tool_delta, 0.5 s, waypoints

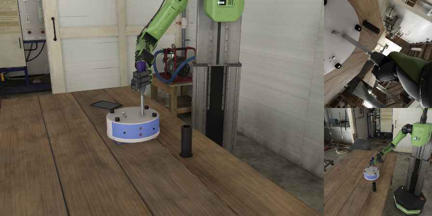R -121 276 1150, -65 16 -75, 76 15 -63, 0, tips 35 64 102, 20 37 69, 6 37 68, -9 33 64. Base. Camera 508, 0 31 95, 100 1 0

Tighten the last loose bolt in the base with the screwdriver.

R489500499499500500500t498504498i501507487m500509489r499509487 B500500500
